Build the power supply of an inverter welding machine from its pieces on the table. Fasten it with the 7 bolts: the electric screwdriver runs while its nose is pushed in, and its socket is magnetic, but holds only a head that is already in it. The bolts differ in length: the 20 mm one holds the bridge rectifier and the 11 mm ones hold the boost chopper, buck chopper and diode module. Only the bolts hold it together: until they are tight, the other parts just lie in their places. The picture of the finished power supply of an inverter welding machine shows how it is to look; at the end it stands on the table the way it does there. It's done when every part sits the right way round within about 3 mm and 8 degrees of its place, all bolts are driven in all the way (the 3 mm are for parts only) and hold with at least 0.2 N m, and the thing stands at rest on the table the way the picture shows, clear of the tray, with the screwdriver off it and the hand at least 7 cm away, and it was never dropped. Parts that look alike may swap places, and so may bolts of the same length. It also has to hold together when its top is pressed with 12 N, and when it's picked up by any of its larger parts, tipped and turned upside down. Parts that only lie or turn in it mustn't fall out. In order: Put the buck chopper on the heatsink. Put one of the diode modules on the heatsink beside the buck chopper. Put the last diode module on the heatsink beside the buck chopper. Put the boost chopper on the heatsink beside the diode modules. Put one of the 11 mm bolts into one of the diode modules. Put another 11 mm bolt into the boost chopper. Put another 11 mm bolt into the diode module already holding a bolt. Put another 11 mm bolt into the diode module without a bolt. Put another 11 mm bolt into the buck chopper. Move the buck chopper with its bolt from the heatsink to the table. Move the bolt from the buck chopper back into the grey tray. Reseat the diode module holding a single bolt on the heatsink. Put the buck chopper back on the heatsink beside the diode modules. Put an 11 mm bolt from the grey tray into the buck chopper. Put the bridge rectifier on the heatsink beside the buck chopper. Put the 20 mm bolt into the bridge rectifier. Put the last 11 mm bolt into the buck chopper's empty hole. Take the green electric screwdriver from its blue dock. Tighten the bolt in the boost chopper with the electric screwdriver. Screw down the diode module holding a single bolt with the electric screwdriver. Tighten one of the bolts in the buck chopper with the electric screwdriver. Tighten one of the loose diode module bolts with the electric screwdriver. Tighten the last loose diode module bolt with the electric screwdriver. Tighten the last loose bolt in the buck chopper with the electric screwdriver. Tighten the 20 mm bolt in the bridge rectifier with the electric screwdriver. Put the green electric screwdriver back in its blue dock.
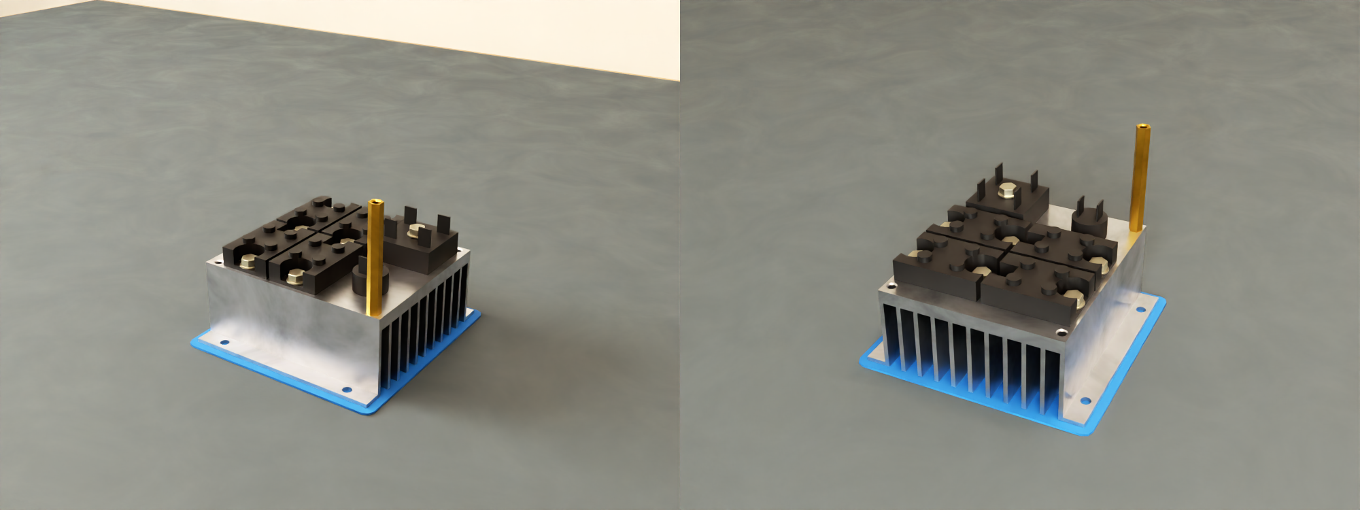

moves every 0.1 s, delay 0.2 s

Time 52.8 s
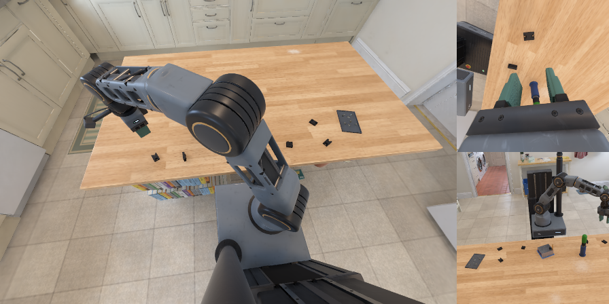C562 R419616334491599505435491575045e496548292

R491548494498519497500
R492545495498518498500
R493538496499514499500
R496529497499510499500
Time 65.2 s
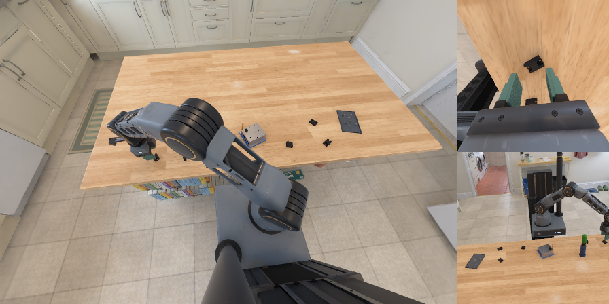C562 R412652330499600500477500597045e480564297

R500510502500485500497
R499514502500480500500
R499515501500480500500
R500514500500483500507
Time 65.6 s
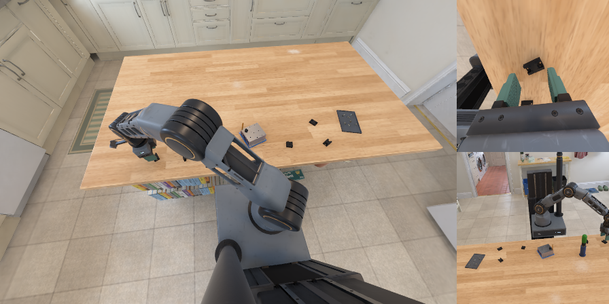C562 R412655330499600500464500593050e479565298

R500512500500489500500
R500509501500494500500
R500507501
R500505501
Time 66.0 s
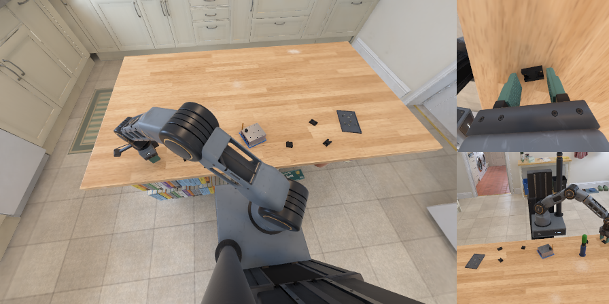C562 R411661330500600499443500582047e477568298

hold
R500501500500500500460
R500500500500500500460
R500500500500500500460
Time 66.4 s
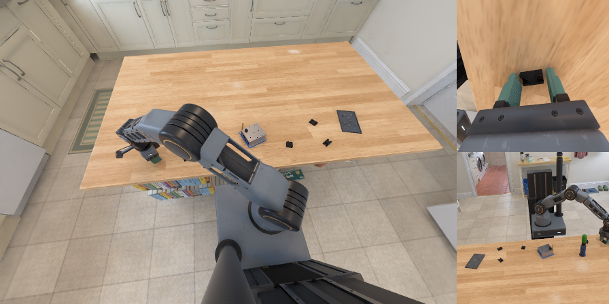C562 R411663331500600499441500581047e477569299

hold
R500500500500500500461
hold
hold
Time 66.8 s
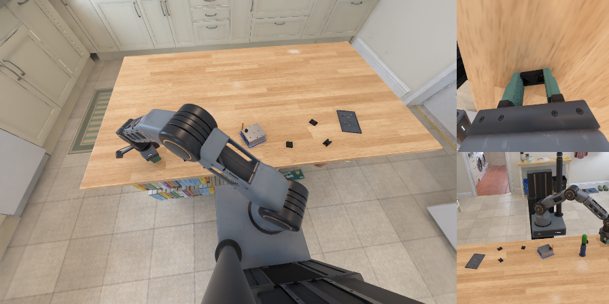C562 R411663331500600499441500581038e477569299

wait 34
R500499500
R500496500
R501493500
R501491499
R500492499
hold
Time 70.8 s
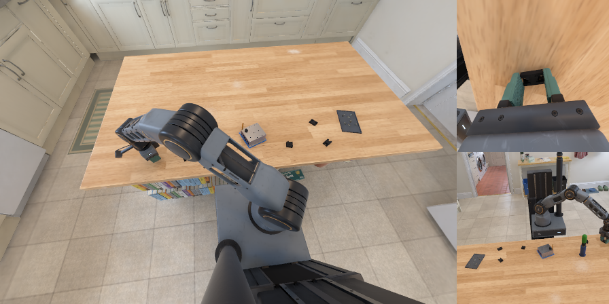C562 R411662331500600499441500581038e477569299

hold
hold
hold
hold
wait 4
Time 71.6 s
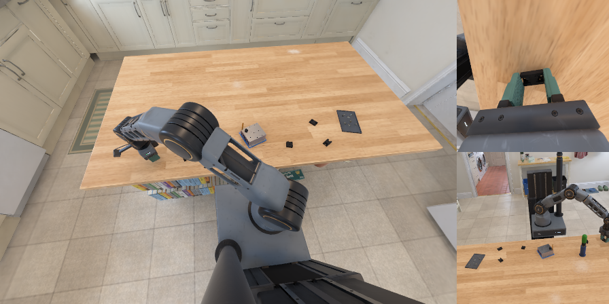C562 R411660330500600499441500581038e478568298

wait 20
R501498501
R501496501500499500500
R506491501500494500500
R512487502500488500500
R521482505500481500500
R529478507500473500500
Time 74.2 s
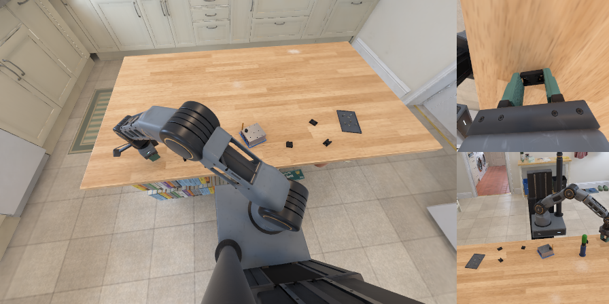C562 R412658331500600499438500579038e479566298

R535475508500467500500
R538476508501464500500
R540477508501463500500
R542478508501463500500
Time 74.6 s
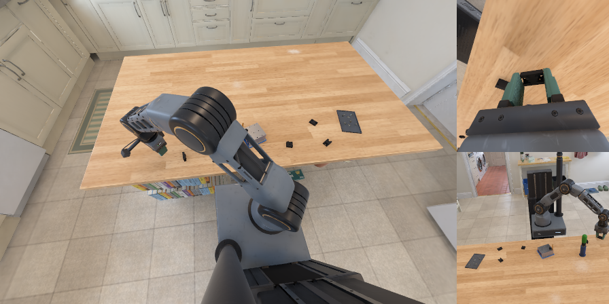C562 R424649333499600500414499551038e488556297

R544482508501463500500
R544487509501464499500
R545492511501465498500
R547496511500466498500
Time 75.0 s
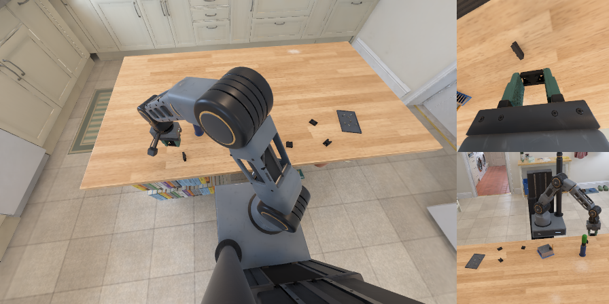C562 R441640337497600501400497498038e501546294

R549499510500466498500
R550500510500467498500
R549500509500468498500
R549499509500468498500
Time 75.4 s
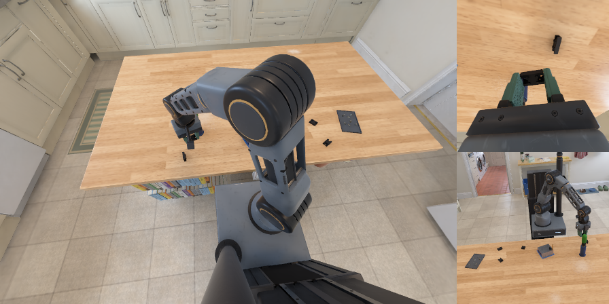C562 R461638341498600501414499449038e513540292

R548499509500469499500
R548500511501470499500
R548501511501470499500
R548502511501470499500
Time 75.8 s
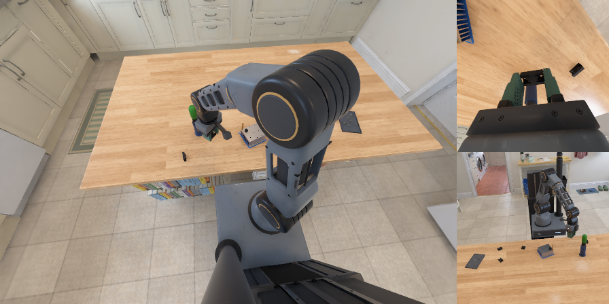C562 R482637345499600501446500416038e522537289

R548504512500471499500
R549506512500472498500
R548508511500472498500
R547509509500472498500
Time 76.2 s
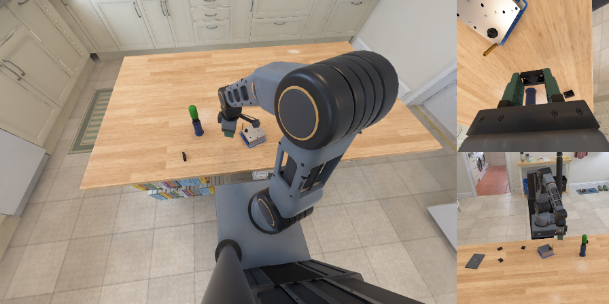C562 R502638350498600502487502401038e528536288

R543512508499474498500
R537514507499477499500
R528515506500483499500
R519514505500489499500
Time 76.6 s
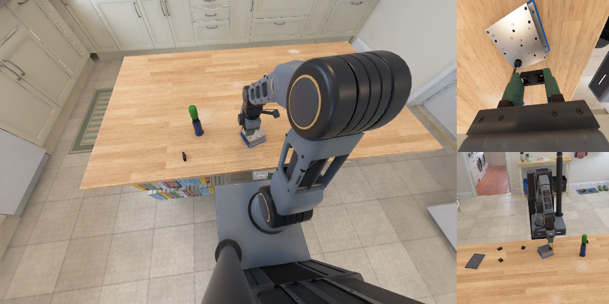C562 R522642354500600501527501404038e532536290

R511512503500494500500
R505509502
R501505500
R499502500500500499500
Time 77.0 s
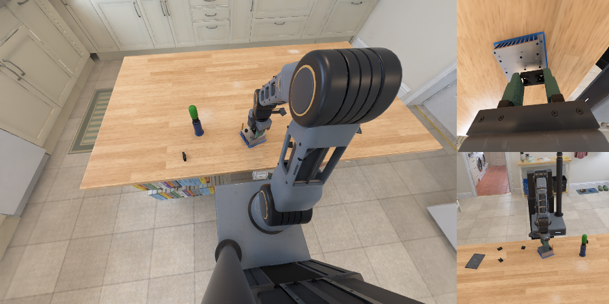C562 R531648356500600501545501411038e534538295

hold
hold
hold
hold
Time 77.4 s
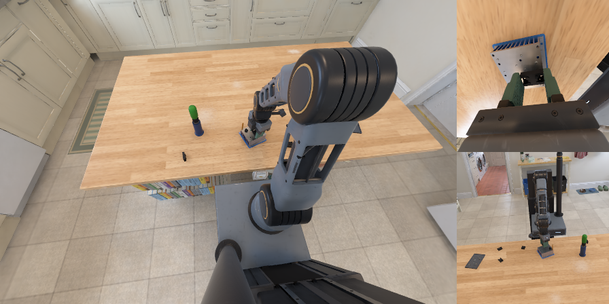C562 R531650356501600501545501411038e534538297

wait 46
R500502501
R500504501500499500500
R500506500
R500506500
R500506500
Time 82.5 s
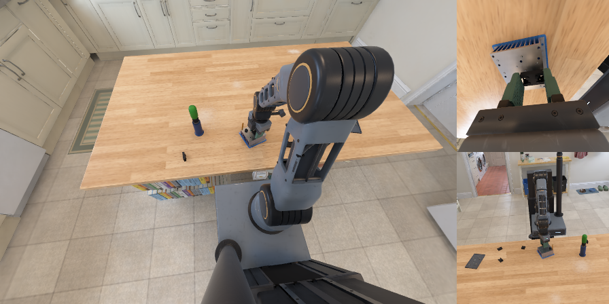C562 R531651356501600501546501411038e534539297

R500505500
R501504500
hold
R500502500
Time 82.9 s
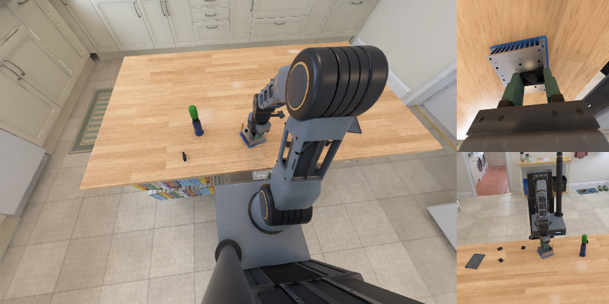C562 R531653356501600501546501411038e534539299

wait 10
R500501500
R501500500500500500514
R501500500500500500507
hold
hold
hold
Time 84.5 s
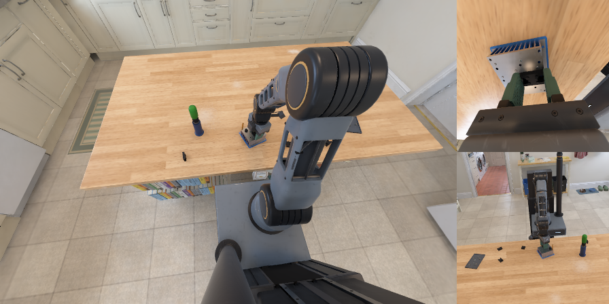C562 R531653356500600501546501411038e534539300

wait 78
R499497500
R500494500
R502490501500503500500
R506488502500507500500
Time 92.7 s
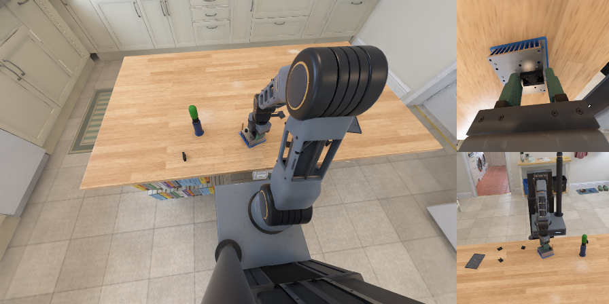C562 R531653356500600501546501411045e534539299

R512486504500514500500
R518486505500522500500
R523487508501529500500
R527488510501535500500
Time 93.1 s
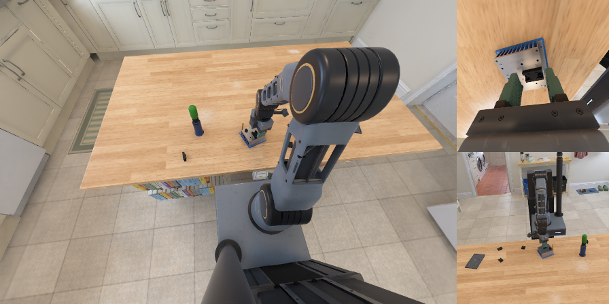C562 R534648357501600501536501407045e535538296

R531491511501538500500
R532494511501538500500
R532495510501538500500
R532496510500538500500
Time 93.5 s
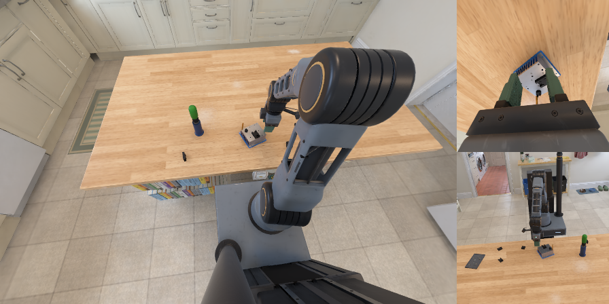C562 R545643361501600502488502401045e538538296

R533498510500538500500
R533500510500537501500
R533500510500537501500
R533500510500537500500
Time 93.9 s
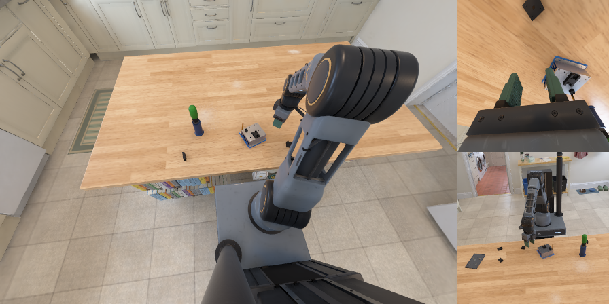C562 R559641365501600502436502423045e543539299

R533500510500537500500
R532499510500536500500
R532499511500536500500
R532500511500535500500
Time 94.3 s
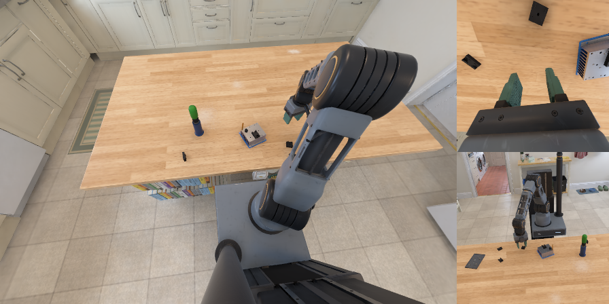C562 R573641369500600501405501468045e548542304

R532501511500535500500
R531503511501535499500
R530506511500535500500
R530508511500534500500
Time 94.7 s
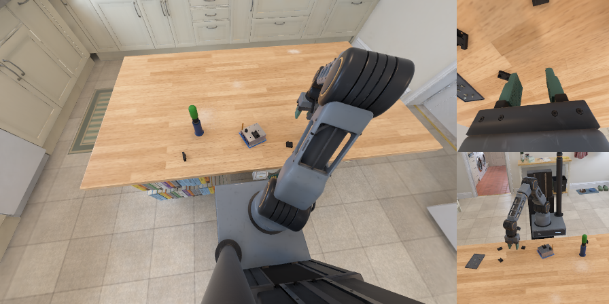C562 R587641374500600501402500521045e555547309

R531510511500534500500
R531511511500533500500
R529513510500530500500
R525513509500527500500
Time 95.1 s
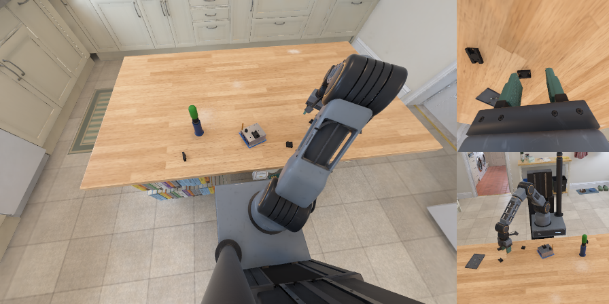C562 R600644379500600500425500566045e562553315

R519512507501521500500
R513511504501514499500
R507508502500507499500
R503505501500503500500
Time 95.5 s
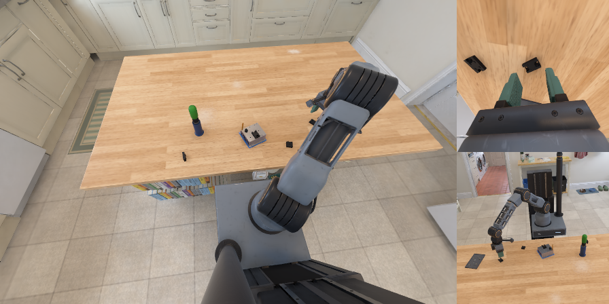C562 R610650383499600500457500590045e569561320

R501503501
hold
hold
hold
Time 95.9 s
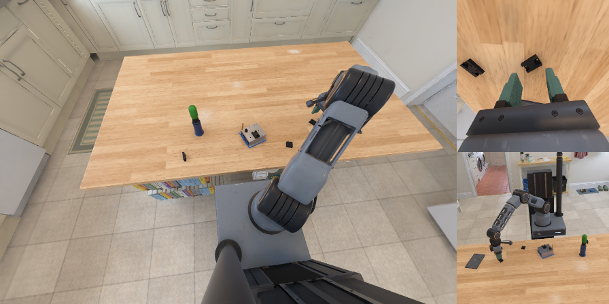C562 R612652383500600500463500593045e570563321

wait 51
R500500500500500500486
R500502499500497500500
R499504498500493500500
R498508498500487500500
R497511498500481500500
